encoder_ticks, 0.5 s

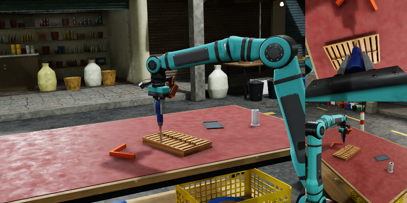R joints -24 11 89 0 80 107, 705 291 180, 0 0 -100, 99 12 0, 35. Base. Camera -666 1140 532, 85 -50 -19, -52 -85 -5
1770,2169,3062,2045,2955,3271,35,0,0,2048

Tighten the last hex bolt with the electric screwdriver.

1851,2143,3056,2045,2987,3190,25,0,0,2048
